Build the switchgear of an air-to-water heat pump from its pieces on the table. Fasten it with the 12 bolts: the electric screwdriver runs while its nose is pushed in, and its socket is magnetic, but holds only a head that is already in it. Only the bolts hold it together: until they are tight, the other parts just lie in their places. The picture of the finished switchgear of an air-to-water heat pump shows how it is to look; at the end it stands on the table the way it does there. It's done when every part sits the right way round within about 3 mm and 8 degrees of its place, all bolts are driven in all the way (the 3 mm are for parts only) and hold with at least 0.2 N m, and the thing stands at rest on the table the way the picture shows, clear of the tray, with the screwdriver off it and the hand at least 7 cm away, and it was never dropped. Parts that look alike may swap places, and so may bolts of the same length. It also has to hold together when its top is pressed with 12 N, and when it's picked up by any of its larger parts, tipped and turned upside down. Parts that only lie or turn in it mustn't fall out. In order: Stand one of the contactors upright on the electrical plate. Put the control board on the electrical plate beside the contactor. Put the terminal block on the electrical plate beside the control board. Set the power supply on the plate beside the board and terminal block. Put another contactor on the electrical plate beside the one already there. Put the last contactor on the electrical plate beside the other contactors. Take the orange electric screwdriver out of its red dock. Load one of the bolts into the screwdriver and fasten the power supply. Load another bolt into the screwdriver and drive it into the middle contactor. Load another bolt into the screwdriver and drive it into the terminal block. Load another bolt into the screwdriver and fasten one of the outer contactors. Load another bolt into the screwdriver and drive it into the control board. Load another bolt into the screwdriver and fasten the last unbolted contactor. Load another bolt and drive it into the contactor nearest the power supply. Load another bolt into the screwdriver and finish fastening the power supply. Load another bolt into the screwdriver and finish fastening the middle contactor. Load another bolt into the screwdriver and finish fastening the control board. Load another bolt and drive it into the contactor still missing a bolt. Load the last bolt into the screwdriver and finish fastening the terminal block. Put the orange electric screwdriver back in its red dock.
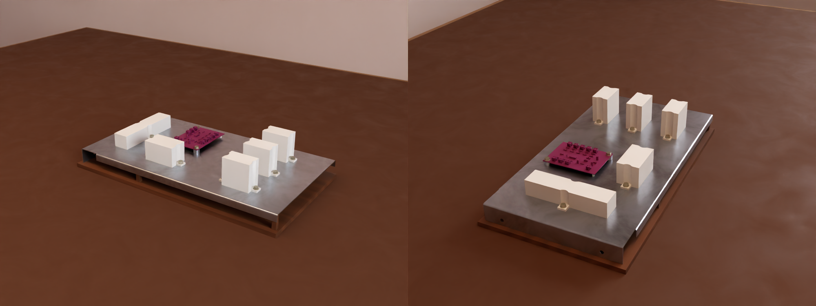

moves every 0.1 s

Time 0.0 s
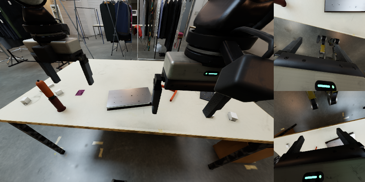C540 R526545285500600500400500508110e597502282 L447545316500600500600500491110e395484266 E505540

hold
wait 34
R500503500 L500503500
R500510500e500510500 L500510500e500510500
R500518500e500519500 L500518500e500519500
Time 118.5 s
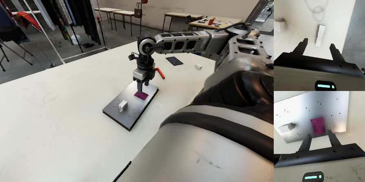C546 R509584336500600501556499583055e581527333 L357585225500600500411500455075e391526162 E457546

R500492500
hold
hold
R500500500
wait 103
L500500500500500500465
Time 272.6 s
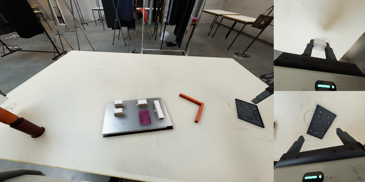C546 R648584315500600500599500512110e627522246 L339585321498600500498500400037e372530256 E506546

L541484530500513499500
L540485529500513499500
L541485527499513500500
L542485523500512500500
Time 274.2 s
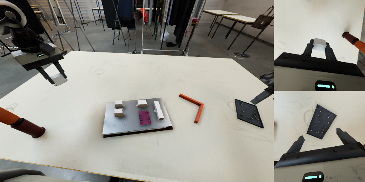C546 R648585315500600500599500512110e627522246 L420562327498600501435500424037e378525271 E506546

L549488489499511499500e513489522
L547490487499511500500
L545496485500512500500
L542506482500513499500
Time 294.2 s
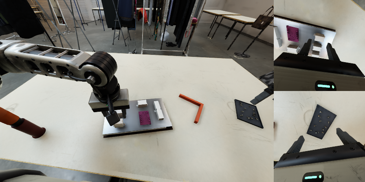C546 R648585315500600500599500512110e627523246 L480583295501600500401501489051e408525304 E506546

L496498499500502500500
L488496499500506500500
L476491499500511500500
L464486498500516500500
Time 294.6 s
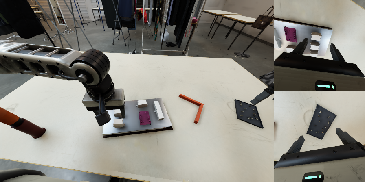C546 R648585315500600500599500512110e627523246 L475581295501600500400501498075e402525301 E506546

L456483498500520500500
L453481498500522500500
L453481497500523501500
L452482496500523501500
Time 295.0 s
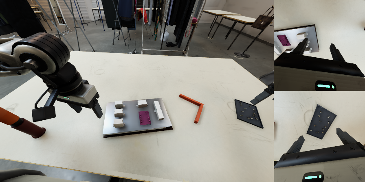C546 R648585315500600500599500512110e627523246 L455573294501600501404501529075e384524282 E506546

L452481495500523501500
L453480495500523501500
L453480496500523501500
L452480497500523500500
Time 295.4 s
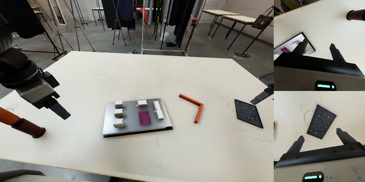C546 R648585315500600500599500512110e627523246 L434565292500600501420500560075e373527258 E506546

L451481497500523500500
L452482497500523501500
L455483498500522501500e499510473
L460485499500520501500
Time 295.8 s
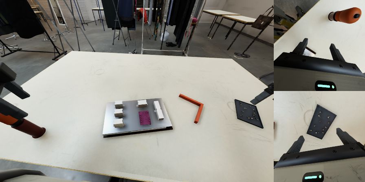C546 R648585315500600500599500512110e627523246 L414556291500600501445499583075e371531240 E506546

L462486499500519501500e501495479
Re500497499 L460484498500520501500e502483474
L458484496500520501500e503480474
Re500503499 L464486497499517501500e503485482
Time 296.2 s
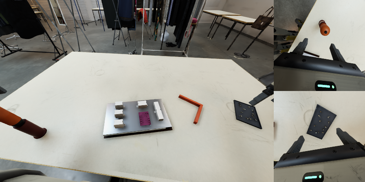C546 R648588315500600500599500512110e627524246 L396552290500600500472500596075e371530230 E506546

L473488499500513501500e503488488
Re500503499 L486494499500508501500
L495496500e501495497
Re500496500
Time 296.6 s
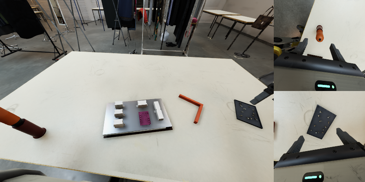C546 R648585315500600500599500512110e627524246 L389547289499600500484500599075e372523226 E506546

L500501500e500503501
Re500498500
Le499505502
hold
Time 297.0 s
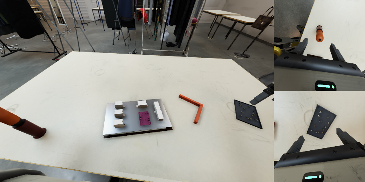C546 R648586315500600500599500512110e627524246 L389548289499600500484499599075e372523226 E506546

hold
hold
hold
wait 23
L500501500
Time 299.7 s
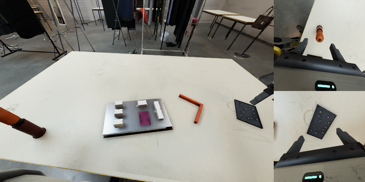C546 R648586315500600500599500512110e628524246 L389547289499600500484500599075e372524226 E506546

L500505500
L500511500e503493491
Re500497500 L499518500e504489487
L500523500e505488487
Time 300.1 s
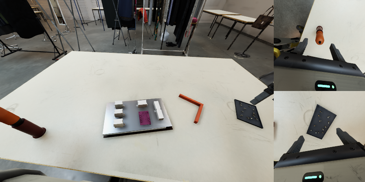C546 R648586315500600500599500512110e627525246 L388554289499600500484500599075e373522223 E506546

Re500497500 L500526501
L500527501
L499526501
L499527500
